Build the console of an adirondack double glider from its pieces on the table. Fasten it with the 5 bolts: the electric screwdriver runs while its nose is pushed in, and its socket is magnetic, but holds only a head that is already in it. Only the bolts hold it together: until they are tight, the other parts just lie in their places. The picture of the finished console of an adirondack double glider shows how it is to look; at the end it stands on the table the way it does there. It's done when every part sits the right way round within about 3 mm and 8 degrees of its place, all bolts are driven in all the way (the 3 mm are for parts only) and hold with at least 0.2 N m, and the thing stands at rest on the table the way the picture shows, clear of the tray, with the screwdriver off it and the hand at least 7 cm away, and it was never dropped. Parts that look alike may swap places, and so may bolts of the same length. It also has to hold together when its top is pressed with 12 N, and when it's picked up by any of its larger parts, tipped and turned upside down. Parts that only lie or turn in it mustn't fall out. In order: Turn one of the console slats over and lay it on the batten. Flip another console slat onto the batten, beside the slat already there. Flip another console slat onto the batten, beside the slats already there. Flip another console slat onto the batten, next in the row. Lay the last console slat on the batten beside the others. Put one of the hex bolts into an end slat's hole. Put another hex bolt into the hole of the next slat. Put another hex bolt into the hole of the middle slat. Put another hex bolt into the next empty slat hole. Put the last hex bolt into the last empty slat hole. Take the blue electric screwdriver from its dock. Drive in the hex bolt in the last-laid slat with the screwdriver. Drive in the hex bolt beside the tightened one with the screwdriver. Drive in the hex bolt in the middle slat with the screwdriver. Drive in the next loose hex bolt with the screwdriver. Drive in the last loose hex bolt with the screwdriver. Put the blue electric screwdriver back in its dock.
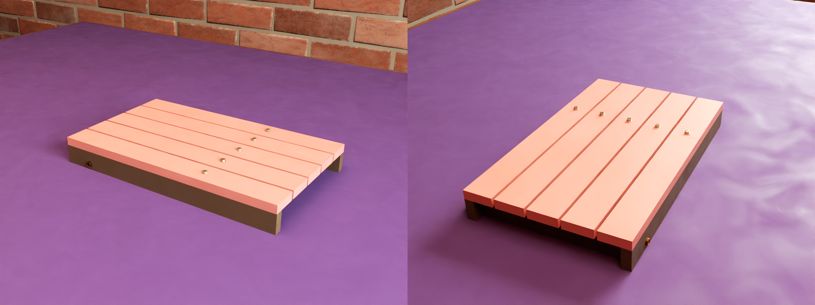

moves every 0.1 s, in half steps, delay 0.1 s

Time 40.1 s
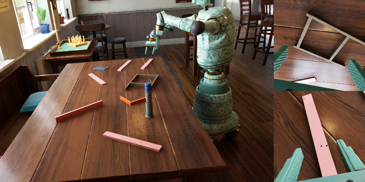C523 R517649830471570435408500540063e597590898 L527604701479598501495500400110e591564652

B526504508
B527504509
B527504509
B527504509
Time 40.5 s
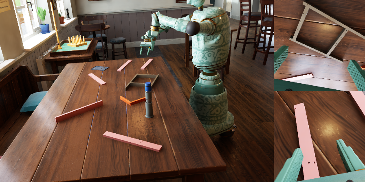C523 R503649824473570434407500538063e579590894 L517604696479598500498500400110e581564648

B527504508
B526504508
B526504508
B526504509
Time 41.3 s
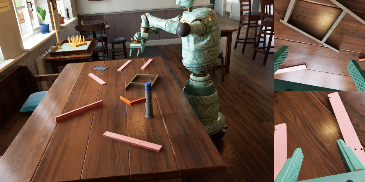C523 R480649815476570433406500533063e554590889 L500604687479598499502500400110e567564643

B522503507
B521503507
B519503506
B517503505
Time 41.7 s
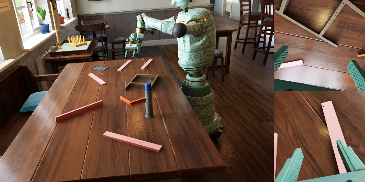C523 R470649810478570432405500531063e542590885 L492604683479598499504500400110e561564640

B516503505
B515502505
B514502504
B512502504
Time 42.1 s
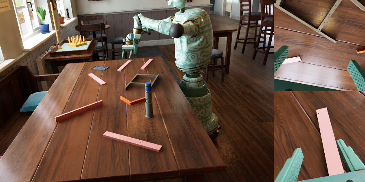C523 R462649806479570432405500530063e532590882 L487604680479598499506500400110e555564637

B510501503
B508501503
B506501502
B504501501
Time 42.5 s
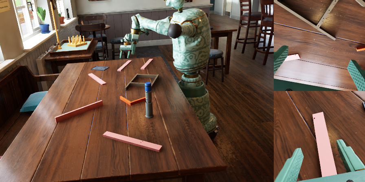C523 R459649805479570432404500529063e528590881 L484604678479598498507500400110e553564636

hold
hold
hold
hold
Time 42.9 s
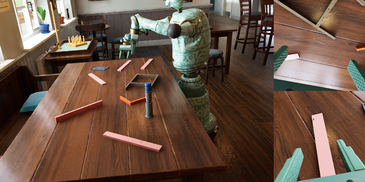C523 R458649804479570432404500529063e527590881 L483604678479598498507500400110e552564636

hold
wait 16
R500506497
R499522492
R495540486
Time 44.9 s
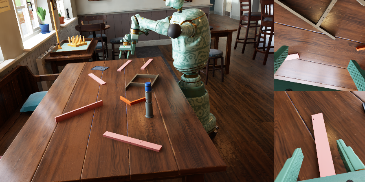C523 R458651803479570432404500529063e527591880 L483604678479598498507500400110e552564636

R492554481
R492556481
R495548486
R498534493
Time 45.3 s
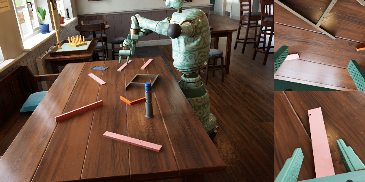C523 R456661800480570432404500529063e524596876 L483604678479598498507500400110e552564636

R500524497499502502500
R502516501
hold
hold
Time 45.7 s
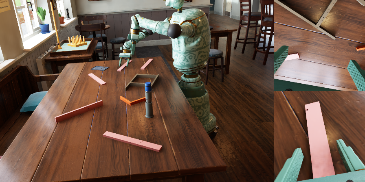C523 R456666799479570431404500529063e524600874 L483604678479598498507500400110e552564636

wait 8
R500498500500500500460
R500500500500500500460
R501500498500500500460
R501500498500500500466
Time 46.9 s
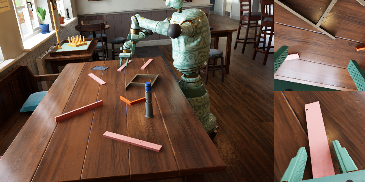C523 R456666800479570431404500530034e524600874 L483604678479598498507500400110e552564636

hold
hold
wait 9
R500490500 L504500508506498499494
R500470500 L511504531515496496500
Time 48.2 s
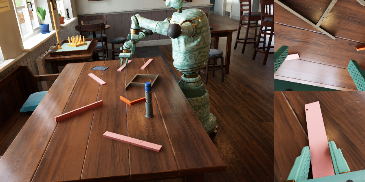C523 R456666799479570431404500529034e524600874 L483604678479598499507500400110e552564636

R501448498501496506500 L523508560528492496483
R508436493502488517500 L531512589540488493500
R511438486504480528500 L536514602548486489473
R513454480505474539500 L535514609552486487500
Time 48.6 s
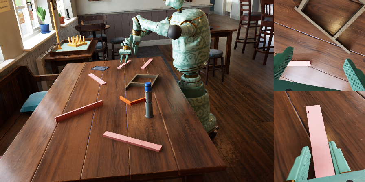C523 R457655798477569431403492524035e525596876 L488606692483597520514522403083e552566635

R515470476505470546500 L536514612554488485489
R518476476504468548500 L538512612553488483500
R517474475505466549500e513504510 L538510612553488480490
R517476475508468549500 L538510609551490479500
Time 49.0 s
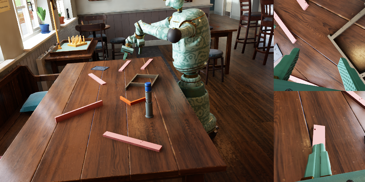C523 R460649794471563428409459502000e528595880 L496609715490585552527553420062e552571635

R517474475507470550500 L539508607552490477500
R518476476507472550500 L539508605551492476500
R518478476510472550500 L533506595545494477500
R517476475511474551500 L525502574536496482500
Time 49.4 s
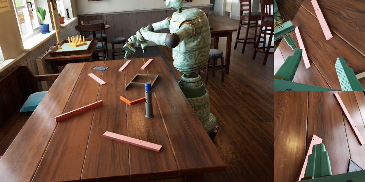C523 R464644788465555424432430480000e530596881 L503612737498562578542572444062e549579637

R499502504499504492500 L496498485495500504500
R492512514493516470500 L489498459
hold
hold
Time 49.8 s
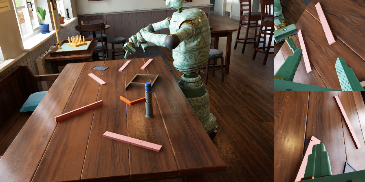C523 R464644788465555424433429479000e531596882 L503612738498561579543572446062e549580637

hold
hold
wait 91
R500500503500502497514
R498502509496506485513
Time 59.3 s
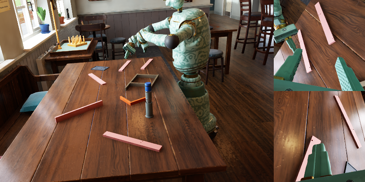C523 R464644788465555425432429480000e531596882 L503612738498561579543572445062e549581637

R496506519495514471520
R492508527491520458500
R490508533492524451522
R489508534494526448500
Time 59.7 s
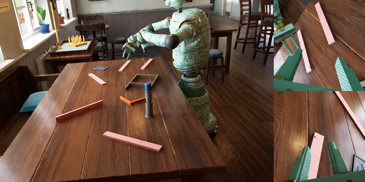C523 R463645792469559425418443489032e530596882 L503612738498561579543572445062e549581637

R490510533495528446509
R490510533494530448500
R490512533496530452500
R492508527499524462500
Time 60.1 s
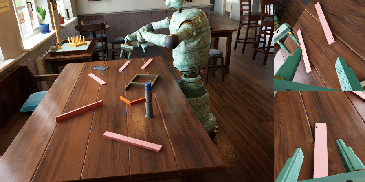C523 R460647799478566428403478510062e528593881 L503612738498561579543572446062e549581637

R496506519499516472500
R499502512501508486500
R499500504501504496500
hold
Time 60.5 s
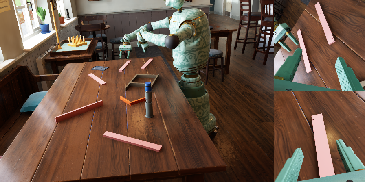C523 R459649803484569430403500523062e527592880 L503612738498561579543572445062e549581637

hold
hold
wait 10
R501510496
R500528490
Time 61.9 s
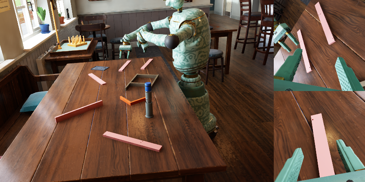C523 R459649803483569430403500523062e527591880 L503612738498561579543572445062e549581637

R498546483
R496556479e484522475
R496554482
R497544488
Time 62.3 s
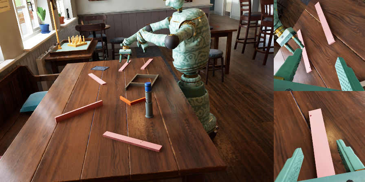C523 R458659799483569430403500523062e525596876 L503612738498561579543572445062e549581637

R499534494
R501522498
R503514500501500498500
hold
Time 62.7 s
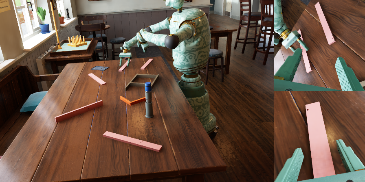C523 R458666798483569430403500523062e524600873 L503612738498561579543572445062e549581637

hold
hold
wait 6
R500498500500500500460
R500498500500500500460
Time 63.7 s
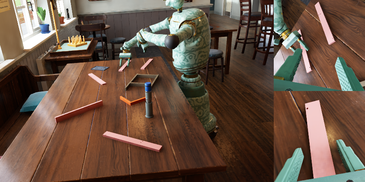C523 R458666798484570430403500523062e523600873 L503612738498561579543572445062e549581637

R500498500500500500460
R503500500500500500490
R503500500500500500490
R501500498500500500490
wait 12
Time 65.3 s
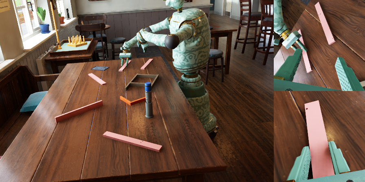C523 R458666798484570430403501523034e523600873 L503612738498561579543572445062e549581637

hold
R500484500 L504500511504500498500
R500462500 L509500527512500494500
R502442497502494511500 L513500535516500492500
R508434489502484524500 L513500535517498490500
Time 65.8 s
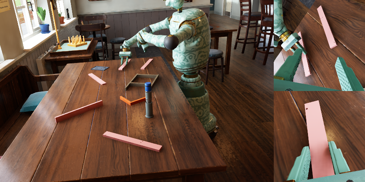C523 R458661798483570430403500523034e523598874 L504612742500557582545574449062e548582638

R513442482502476537500 L509500524512498494500
R515458476502470547500 L504500511
R517470475501466551500
R517472475501466551500
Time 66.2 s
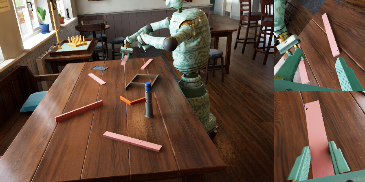C523 R461651794477565428404471504034e526595878 L506612746501551586548575455062e546585639

R518472473504468551500
R518472473506470552500
R517474475507470553500
R518474476507472553500
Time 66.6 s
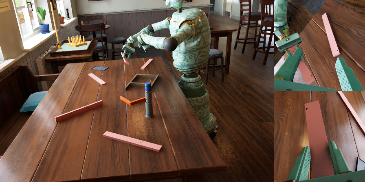C523 R464645789471558424424438481034e529597880 L506612746501551586548575455062e546585639

R519476474507474553500
R518476473509474554500
R517478475511474556500e505502504
R518480476511476556500
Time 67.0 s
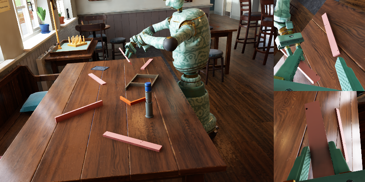C523 R468641783465550421460416464034e532599882 L506612746501551586548575455062e546585639

R518480476511478556500
R517480475513480555500
R517480475515482556500
R518480473515482556500
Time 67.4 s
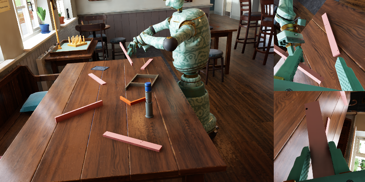C523 R471637778458542419503412453034e533600882 L506612746501551586548575455062e546585639

R519482474515482556500
R518486476517484558500
R518488476518486556500
R518486476518488556500
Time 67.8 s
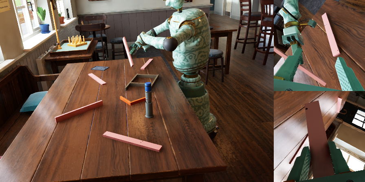C523 R474634773453533418543428446034e535607881 L506612746501551586548575455062e546585639

R518488476519490557500
R518490476519490557500
R517490478519490557500
R518490476521492556500
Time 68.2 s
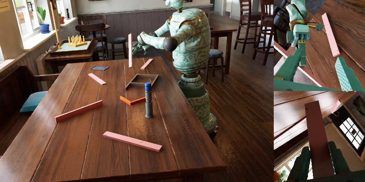C523 R478632768448524418572461443034e539615878 L506612746501551586548575455062e546585639

R520492477522494557500
R520492477522496557500
R518494476523498555500
R518494476523498555500
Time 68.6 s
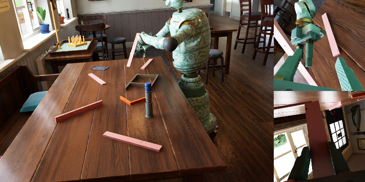C523 R481630763443514419582504443034e542623874 L506612746501551586548575455062e546585639

R518496476525500557500
R518498476526502555500e512528477
R518496476526502555500
R520496477526502555500
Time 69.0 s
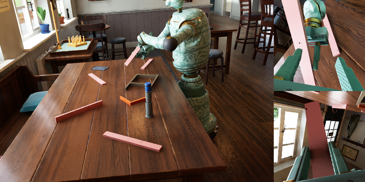C523 R485629758439505421571546447034e545630869 L506612746501551586548575455062e546585639

R516496482522504547500
R514496485518504536500
R508498489510502523500
hold
